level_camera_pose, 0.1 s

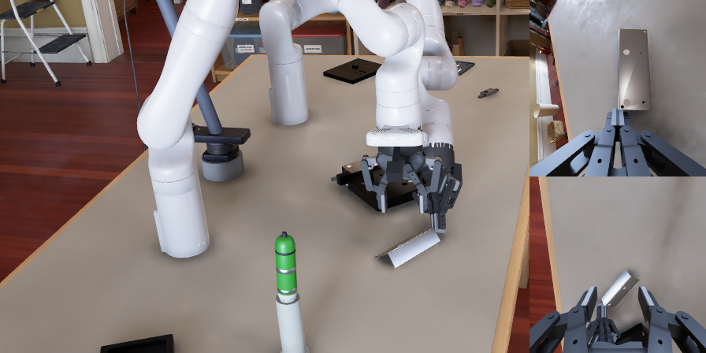R 162 699 1259, 0 100 0, -97 0 26, 58. L 245 820 1386, -10 74 -67, -54 53 66, 1. Camera 851, -5 44 90, 99 12 0
R540675565500600500403500526058 L561705597490574433446553566001

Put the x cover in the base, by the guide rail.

R540675565500600500403500525058 L562705596488575435445549567000
